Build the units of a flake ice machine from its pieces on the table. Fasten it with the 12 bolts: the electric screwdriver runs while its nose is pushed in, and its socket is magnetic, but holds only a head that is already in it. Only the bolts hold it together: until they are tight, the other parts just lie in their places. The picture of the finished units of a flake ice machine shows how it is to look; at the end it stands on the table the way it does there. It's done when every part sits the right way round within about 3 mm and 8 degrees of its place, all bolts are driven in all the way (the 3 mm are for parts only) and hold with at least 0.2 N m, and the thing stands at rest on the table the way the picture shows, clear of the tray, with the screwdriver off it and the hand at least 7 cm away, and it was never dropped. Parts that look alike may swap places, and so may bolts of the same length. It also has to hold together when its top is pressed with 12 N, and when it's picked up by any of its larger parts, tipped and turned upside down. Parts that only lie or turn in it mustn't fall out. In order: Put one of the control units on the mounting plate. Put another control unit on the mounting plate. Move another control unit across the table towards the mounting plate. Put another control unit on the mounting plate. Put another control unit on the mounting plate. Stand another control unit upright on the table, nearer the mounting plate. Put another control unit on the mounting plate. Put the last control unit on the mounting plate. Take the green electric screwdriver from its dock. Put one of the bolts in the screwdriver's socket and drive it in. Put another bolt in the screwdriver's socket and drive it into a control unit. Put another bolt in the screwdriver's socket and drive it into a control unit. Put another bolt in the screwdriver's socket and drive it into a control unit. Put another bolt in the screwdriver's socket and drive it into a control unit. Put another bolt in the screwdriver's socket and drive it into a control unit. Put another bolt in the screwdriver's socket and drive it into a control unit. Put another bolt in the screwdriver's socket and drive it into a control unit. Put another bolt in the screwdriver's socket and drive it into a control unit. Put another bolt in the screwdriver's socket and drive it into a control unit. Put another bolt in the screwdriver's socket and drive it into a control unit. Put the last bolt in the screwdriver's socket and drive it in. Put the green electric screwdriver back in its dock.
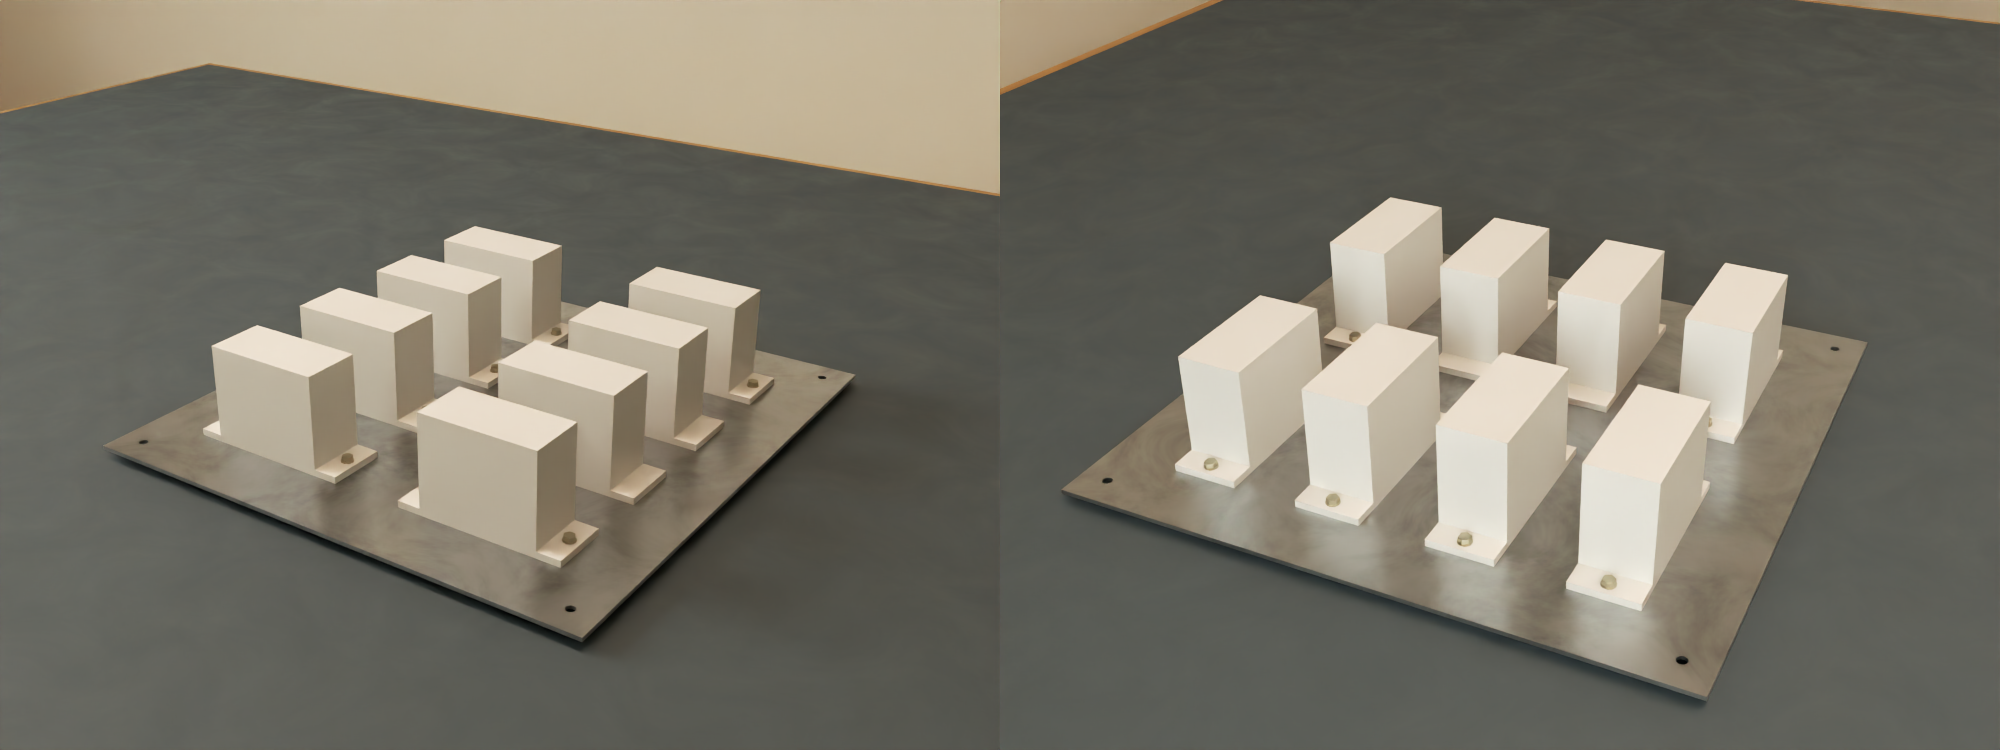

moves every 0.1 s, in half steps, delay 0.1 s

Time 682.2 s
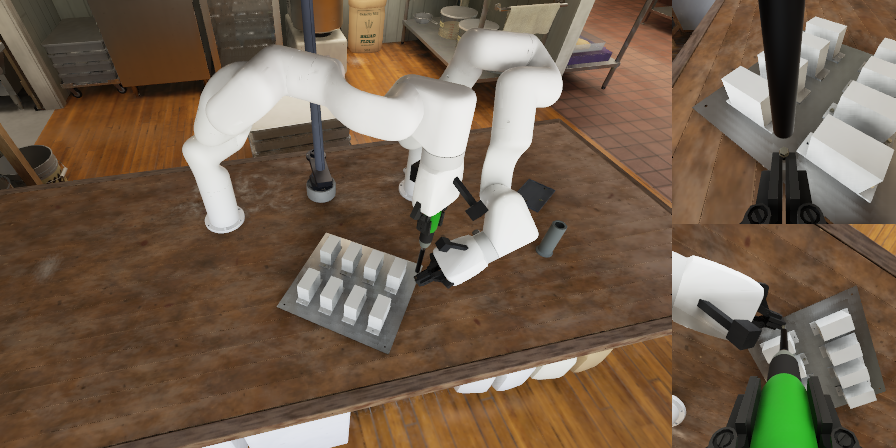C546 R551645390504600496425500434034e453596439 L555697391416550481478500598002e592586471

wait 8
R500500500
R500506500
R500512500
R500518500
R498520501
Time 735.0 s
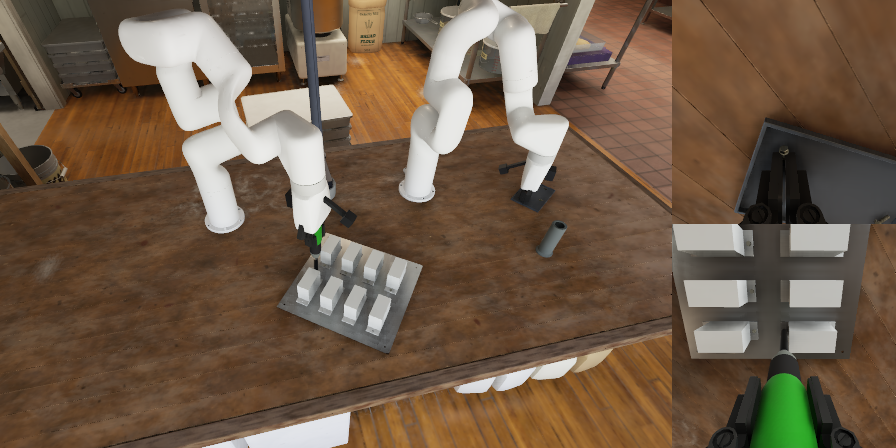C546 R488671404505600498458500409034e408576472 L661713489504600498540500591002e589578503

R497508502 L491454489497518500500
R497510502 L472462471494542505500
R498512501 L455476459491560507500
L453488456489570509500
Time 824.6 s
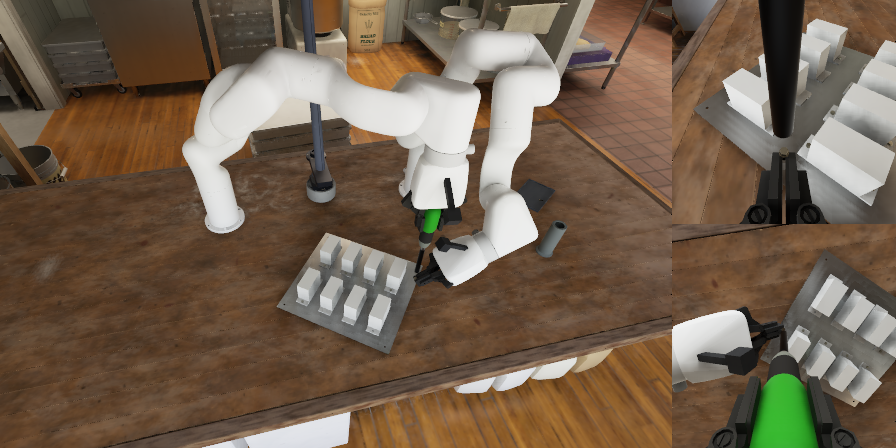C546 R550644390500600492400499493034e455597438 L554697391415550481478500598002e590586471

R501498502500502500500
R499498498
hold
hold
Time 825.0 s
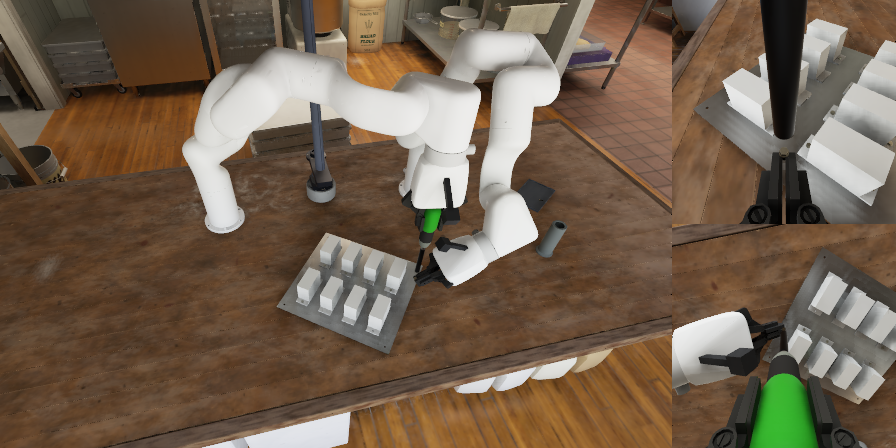C546 R550644390500600492400499495034e455597438 L554697391415550481478500598002e590586471

hold
hold
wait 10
R501506502500502500500
R503512500
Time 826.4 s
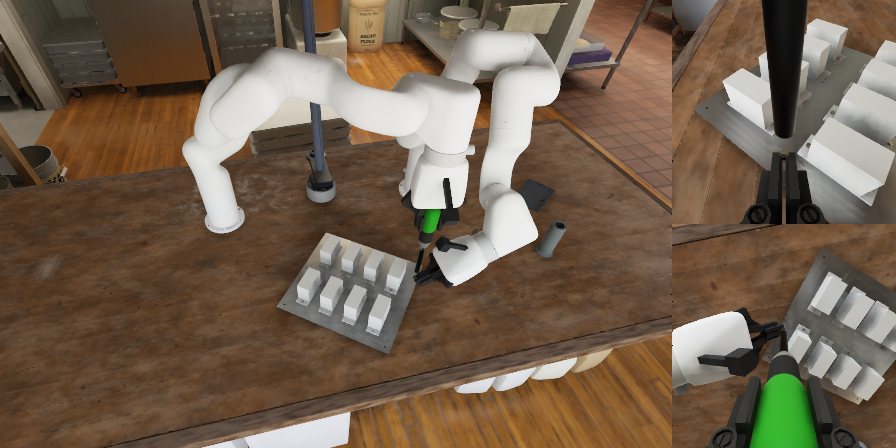C546 R550644390500600492400499495034e455597438 L554697391415550481478500598002e590586471

R500518500
R500518500
R500516500
R501512502
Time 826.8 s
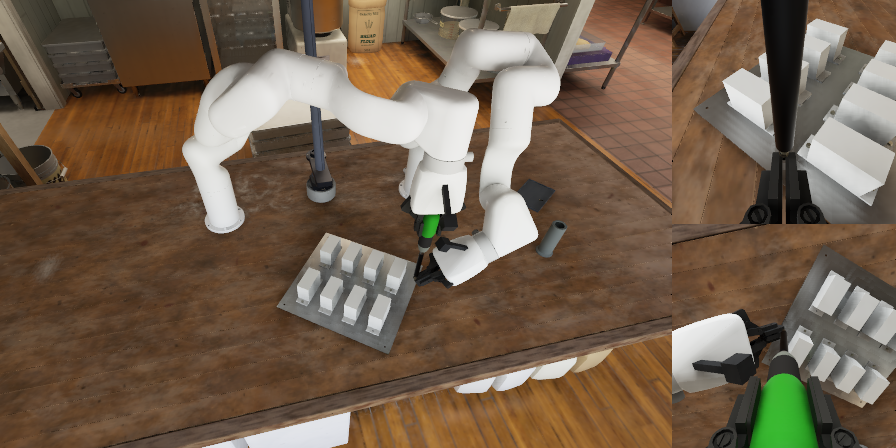C546 R551649390500600492400499496034e454597438 L554697391415550481478500598002e590586471

R500508500 L500498500
R500506500
R500504497
hold
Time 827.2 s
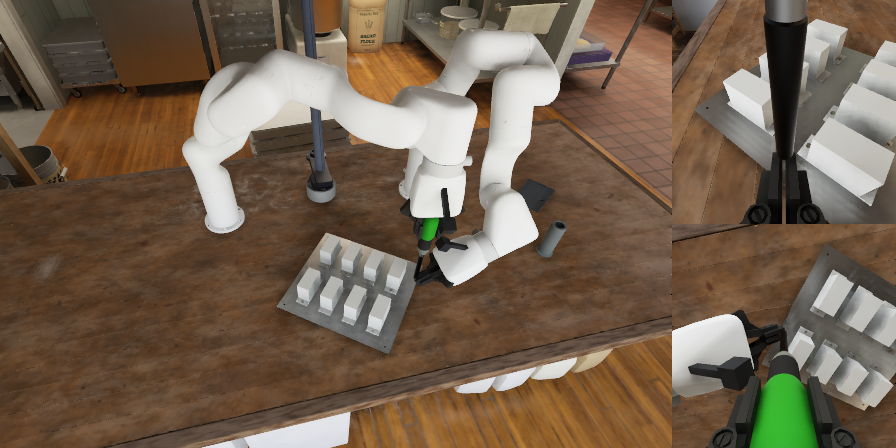C546 R551651390500600492400499496034e454597438 L554696391416550481478500598002e590586471

R503502500
R502502503
R499502506
R495500504
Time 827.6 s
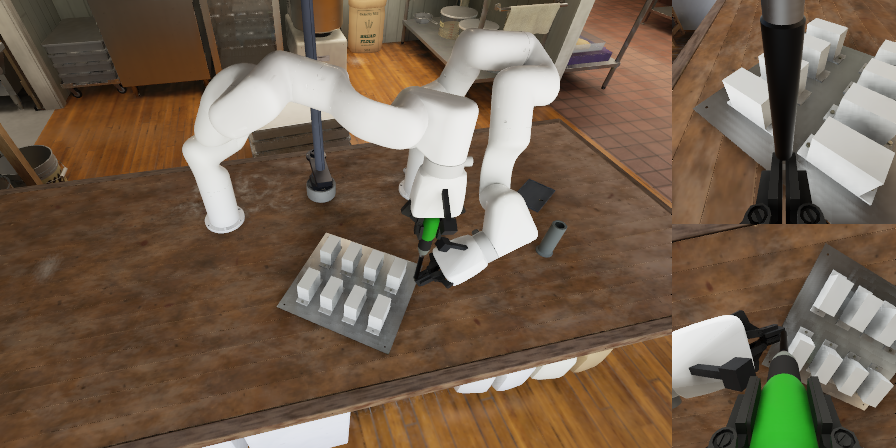C546 R551651390499600492400499496034e454597438 L554697391416550481478500598002e590586471

R494502499
R498502494
R499502496500490500500
R502504499500482500500
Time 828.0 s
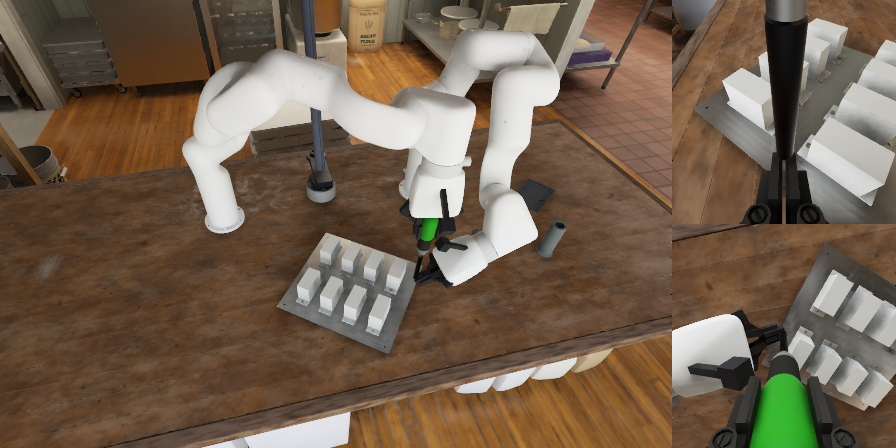C546 R550651390500600492400500495034e453596438 L554697391416550481478500598002e590586471

R504500502500502500500
R503500500500524500500
R501500502500522500500
hold
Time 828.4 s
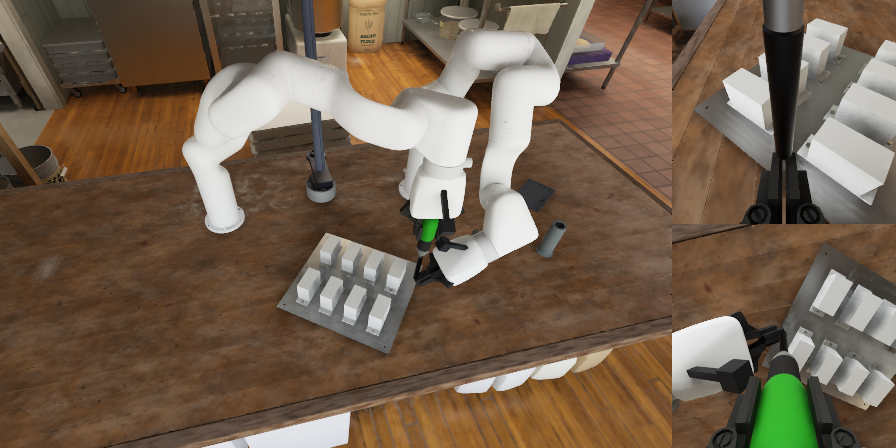C546 R551651390499600492400499500034e454597438 L554696391416550481478500598002e590586471

hold
hold
hold
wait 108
L500500500500500500514
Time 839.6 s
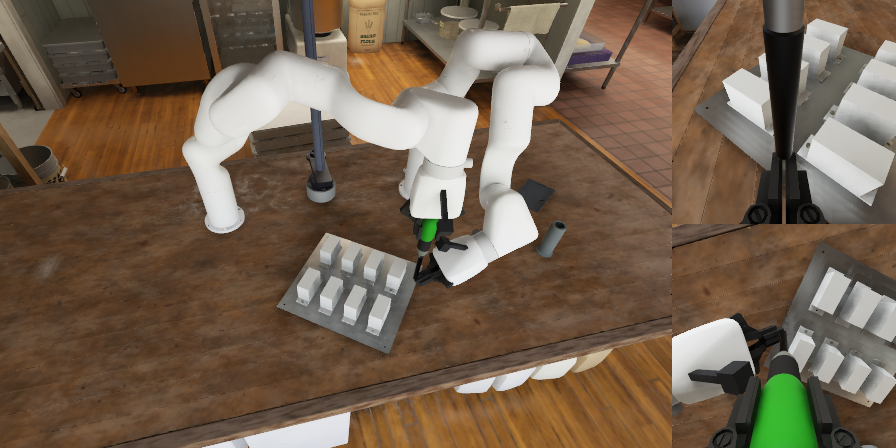C546 R551651390499600492400499501034e454597438 L554696391416550481478500598002e590586471

L500500500500500500503
L507500502
L527500509
R499486498 L555502518499500496500
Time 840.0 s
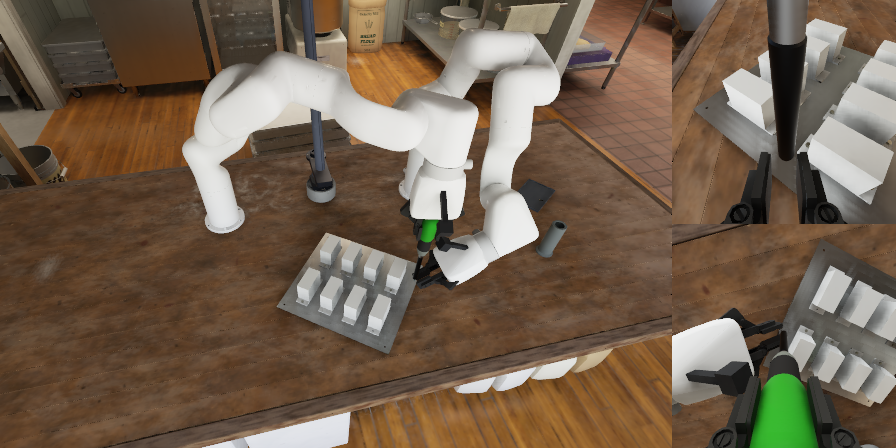C546 R551652390499600492400499501034e454597438 L555696391416550481478500598015e590586471

R500470500499498498500 L574502534500498490500
R497458500499494498500 L579502550502498483500
R492460496500484500500 L585504561502498476500
R485474494501474502500 L583502567502498473500
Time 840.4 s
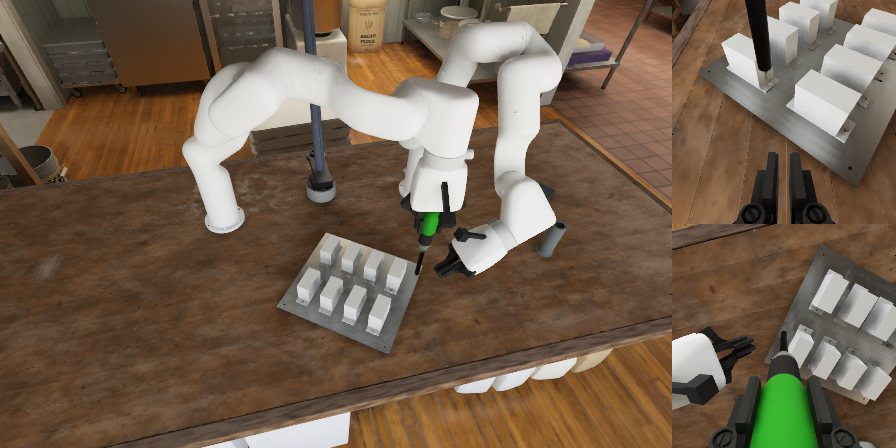C546 R550646390500600492400500498034e454597439 L571697400421558480477502597008e590583476

R482488493500470500500 L584500569504496472500
R482494496500468500500 L584498566505496471500
R481498495500466500500 L584500566505498471500
R479502493500468500500 L584502566504500472500
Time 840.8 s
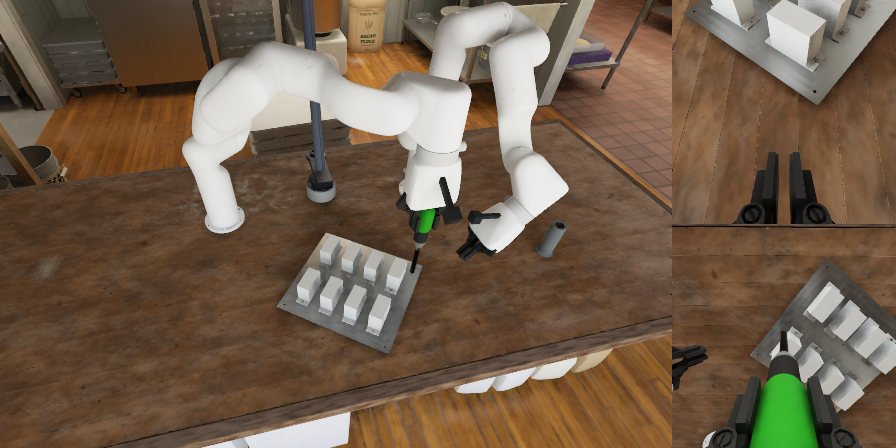C546 R547643389501600492403499474034e451594439 L589697415436574480475505597008e583579487

R482498493502468499500 L583500565505500474500
R482498496500466500500 L587500569506498472500
R482498493500468500500 L585504568506498475500
R482498493500470500500 L587504569507498477500
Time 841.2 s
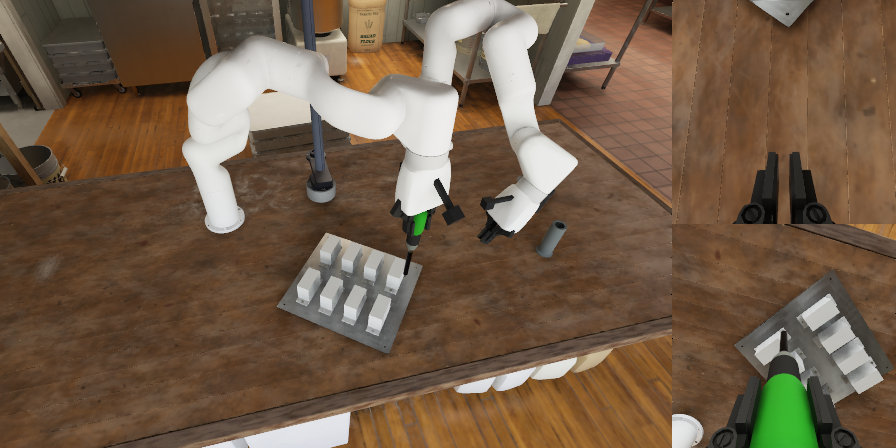C546 R542644387503600493413499451034e445591439 L608697430452586481475507597008e577577496

R482498493500468500500 L587502569508498474500
R484498495500468500500 L583502567507500477500
R481498495500468500500 L585502568507498477500
R482498496500468500500 L584500566507498477500
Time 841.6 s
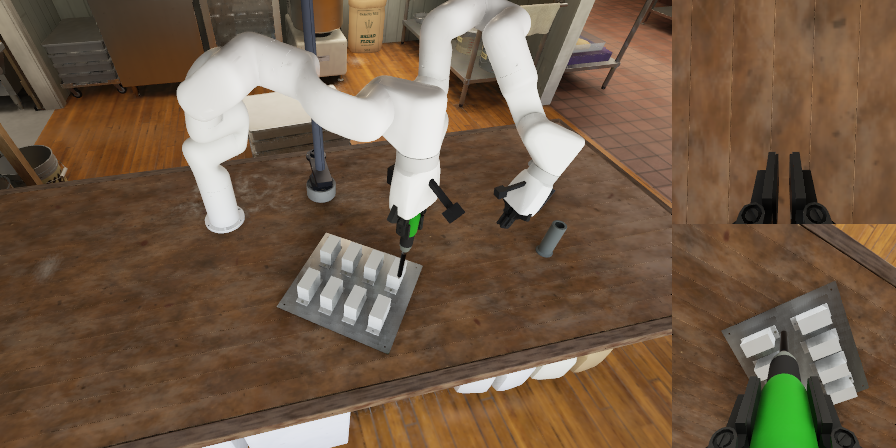C546 R539644386505600494427500431034e442588440 L627698445467593485475507597008e575576500

R485496497500468500500 L584500566508500478500
R482502496501468502500 L585500568510500480500
R479508493501468502500 L584502569510500480500
R484522495502472499500 L582502570508498481500
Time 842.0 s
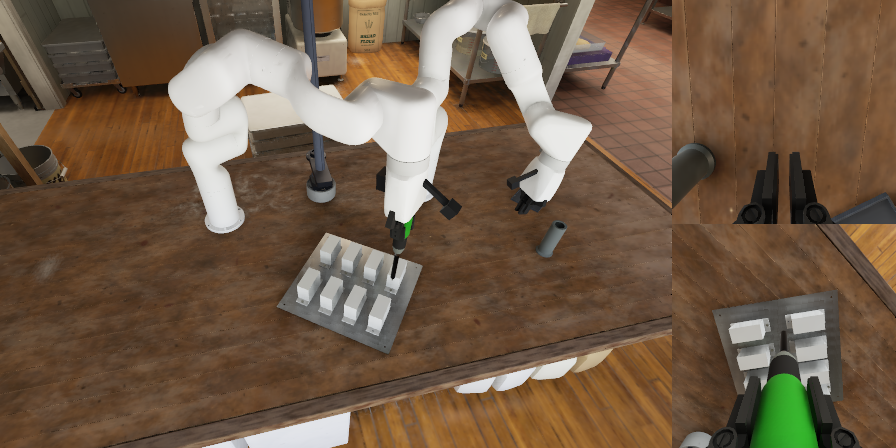C546 R535644385506600496446499416034e438586440 L645698460482598490475505597008e576576501

R492552499500480500500 L584502569508500481500
R496574501500490500500 L584500566508500481500
R498570501 L579500566509498483500
R499552498 L572498560509500485500
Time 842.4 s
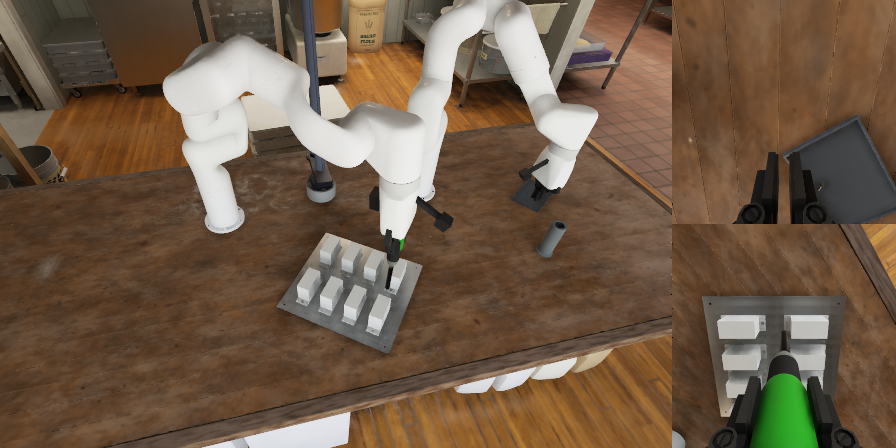C546 R533656385507600497458500409034e436586440 L662698475496600496475503597008e581577500

R500542500 L564500554509500488500
R499532498 L551506539505500491500
R502514499 L535514526502500493500
L517516512502500496500
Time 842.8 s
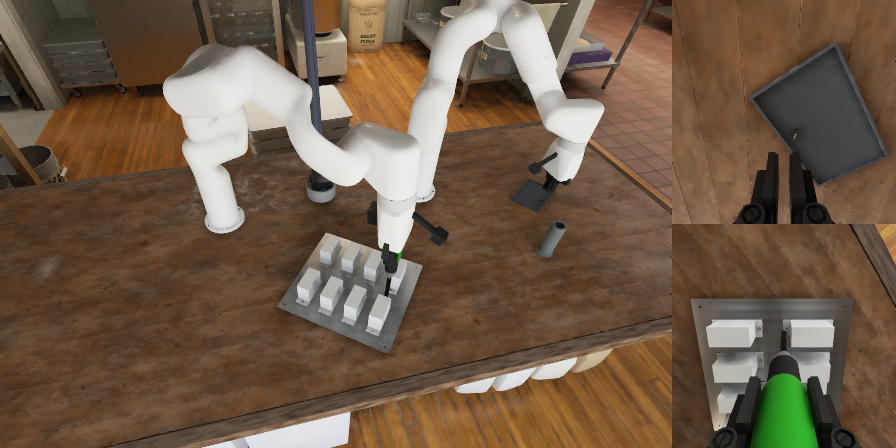C546 R533665385507600497458500409034e437586439 L675699486503600501475500597008e587578499

L508510507
hold
hold
hold
hold
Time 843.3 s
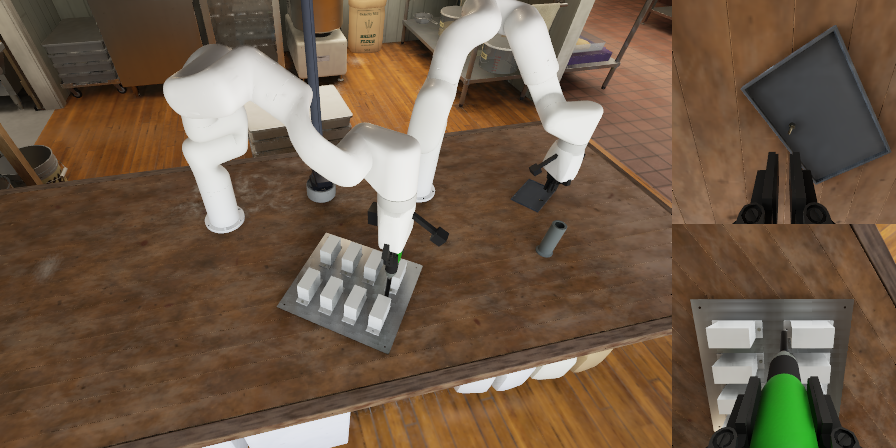C546 R533665385507600497457500409034e437586439 L677700487505600501475500597008e590579498

hold
hold
hold
hold
hold
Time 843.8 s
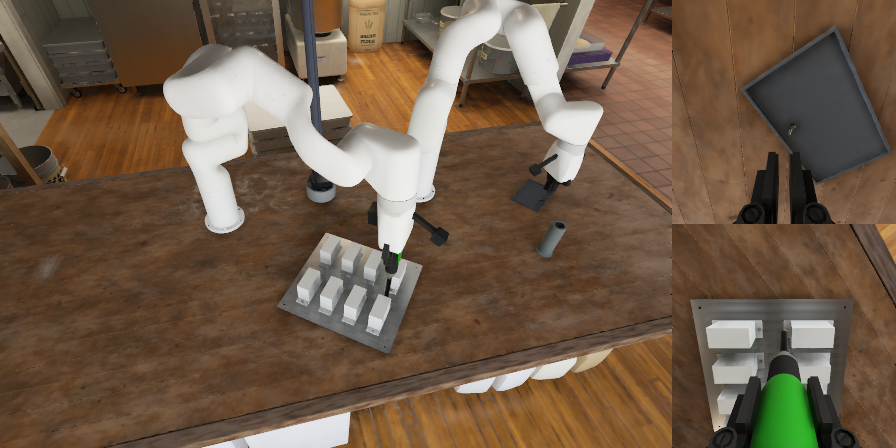C546 R533665385507600497457500409034e437586439 L677700487505600501475500597008e590579498

hold
hold
hold
hold
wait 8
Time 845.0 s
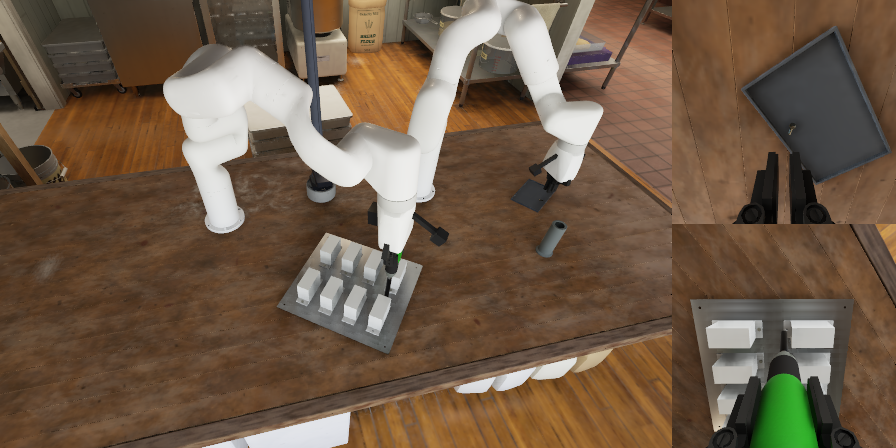C546 R533665385507600497457500409034e437586439 L677700487505600501475500597008e590579498

hold
hold
hold
hold
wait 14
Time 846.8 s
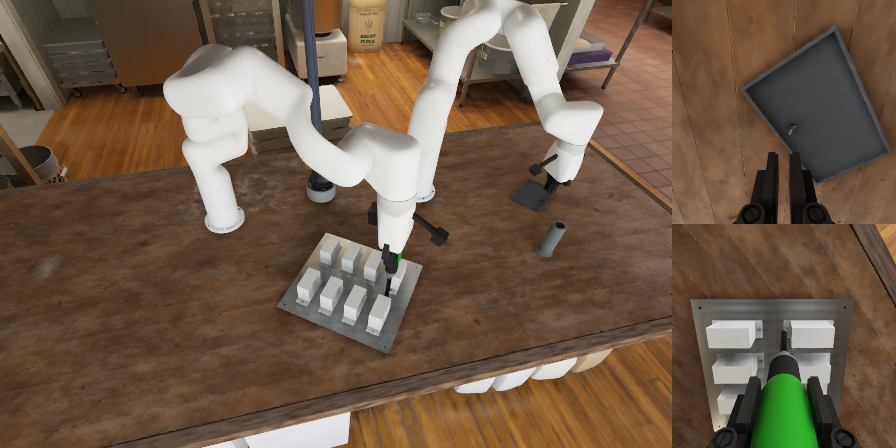C546 R533665385507600497457500409034e437586439 L677700487505600501475500597008e590579498

hold
hold
hold
hold
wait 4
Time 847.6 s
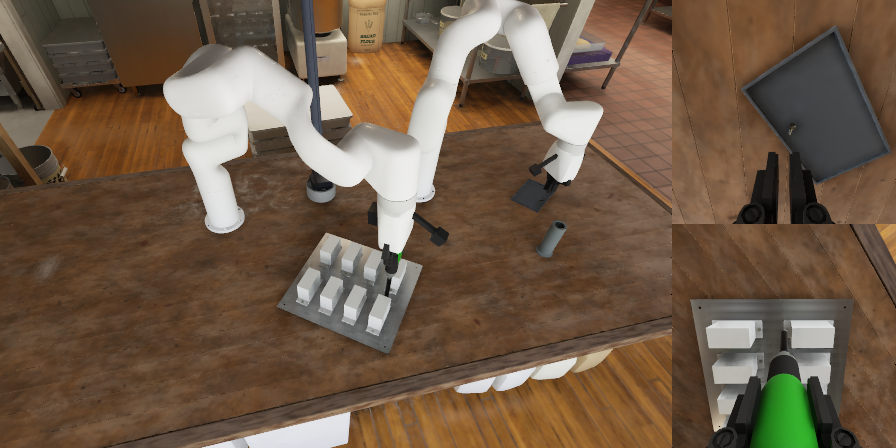C546 R533665385507600497457500409034e437586439 L677700487505600501475500597008e590579498

hold
hold
hold
hold
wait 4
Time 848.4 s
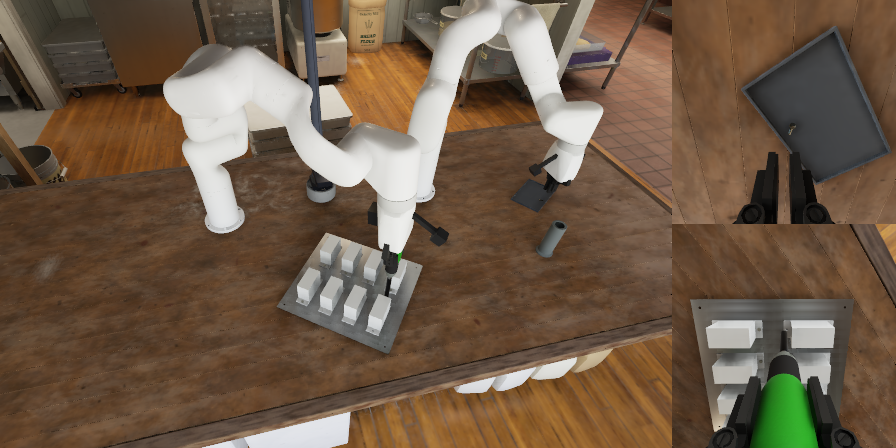C546 R533665385507600497457500409034e437586439 L677700487505600501475500597008e590579498

hold
hold
hold
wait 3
R499502498 L501508502
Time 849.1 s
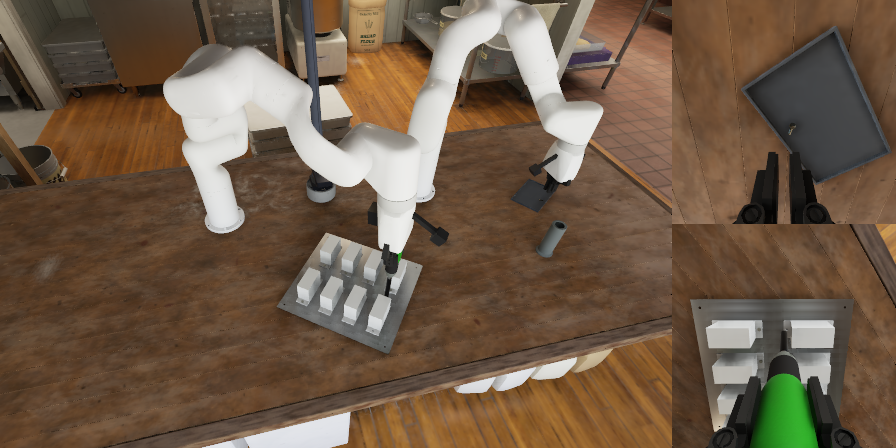C546 R533665385507600497457500409034e437586439 L677700487505600501475500597008e590579498

R498506497 L501518502
R496510495 L501528502500498500500
R496510495 L500532500e524508499
R498508497 L500534500
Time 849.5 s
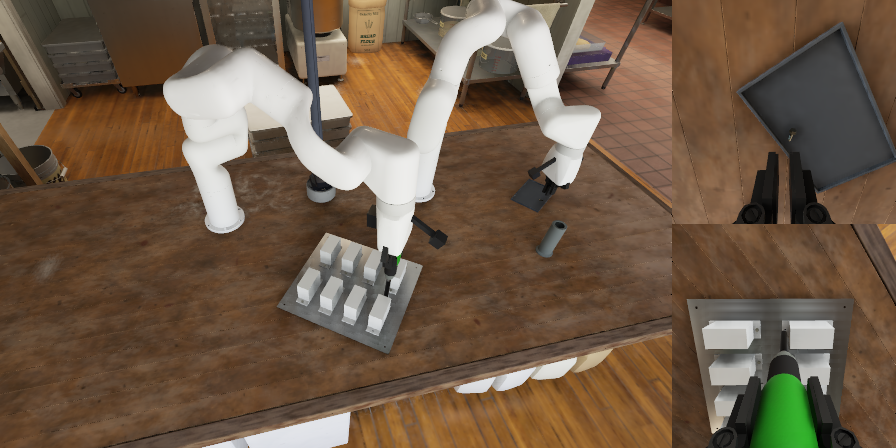C546 R532667384507600497457500410034e437587439 L677705487505600502474500597008e592579497

R500508500 L500528500
R500506500 L502522499
R500506500 L501516502
R502504499 L500510500
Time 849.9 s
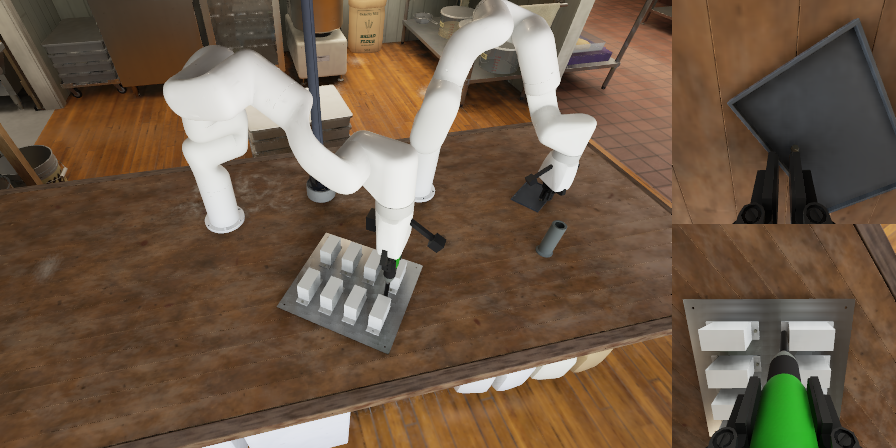C546 R532669384507600497457500410034e437587438 L677711487505600502474500597008e597581497

R500504500 L500506500
R499502498
R498500497 L500504500
R500500497
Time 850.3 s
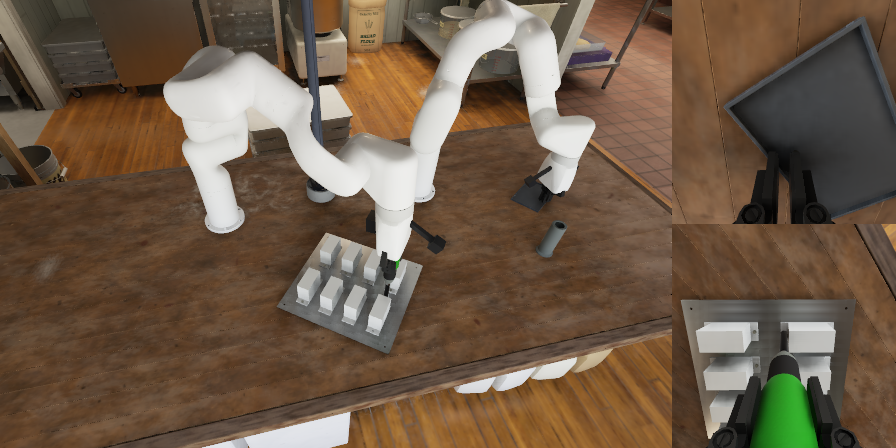C546 R532670384507600497458500409034e437587438 L677712487505600501474500597008e599581496

R504500499
R504498502
R502498506
R498498504
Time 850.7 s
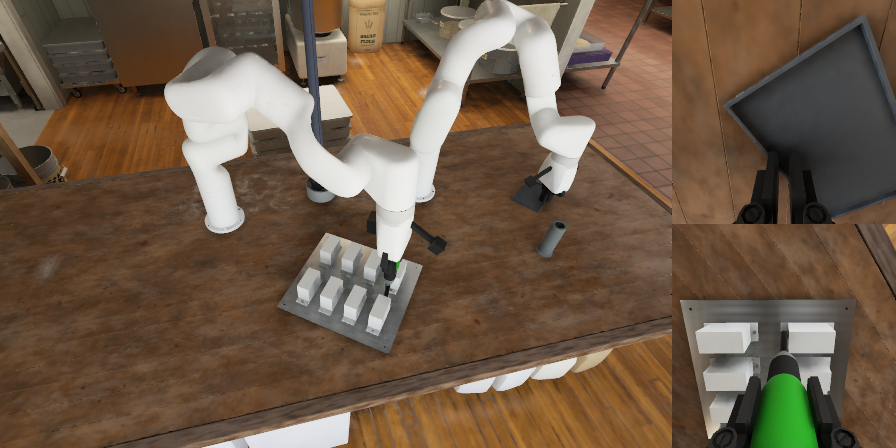C546 R533670384507600497457500410034e437587437 L677712487505600501474500597008e599582496

R496500501
hold
R502500499
hold
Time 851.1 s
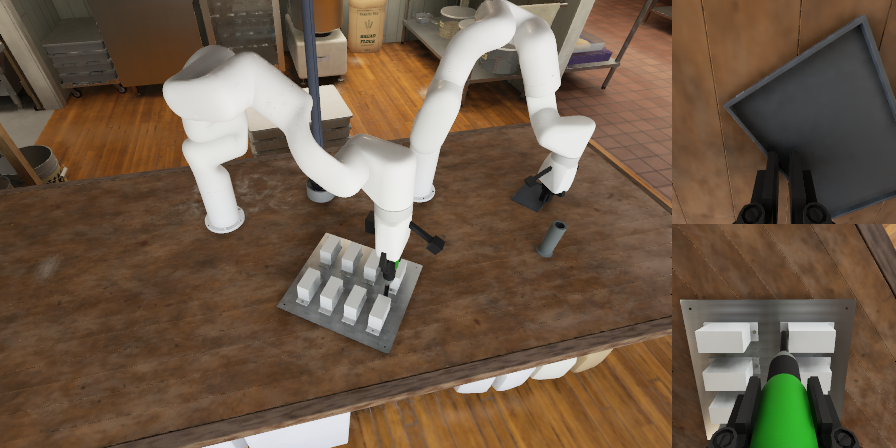C546 R532670384508600496457500410034e437587438 L677712487505600501474500597008e599582496

hold
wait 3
R500500500
R500502500
R500504500 L497504500
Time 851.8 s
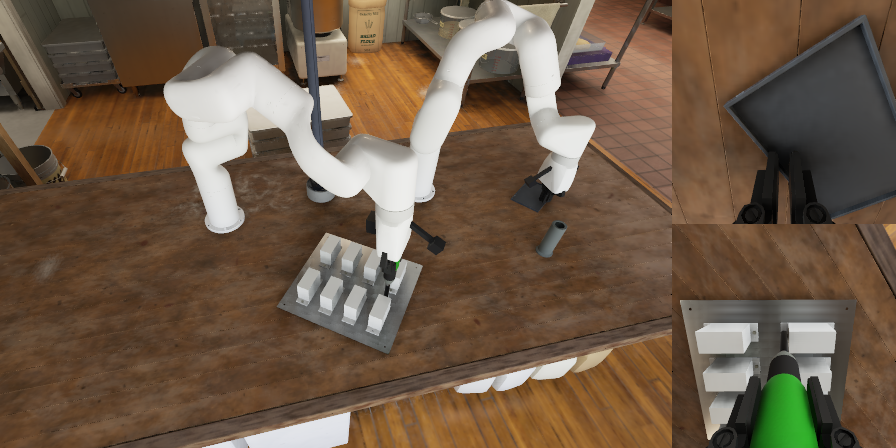C546 R532670384507600497457500410034e437587438 L677712487505600501474500597008e599582496

R501504502 L492502499
R501502502 L484502499
R498502504 L483502501
R494504502 L486502501
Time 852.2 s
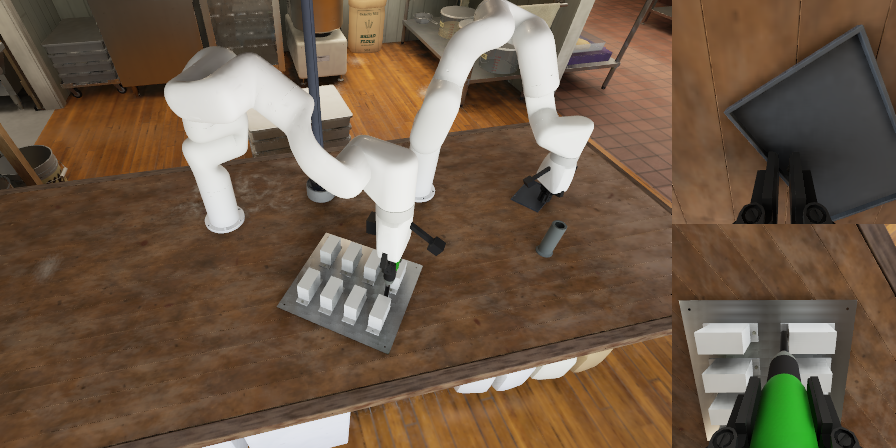C546 R533671384507600496457500410034e437587438 L676712487505600502474500597008e598581496

R496504498 L486502501
R499504496 L483502501
R503504498 L484502499
R503506500 L484502499
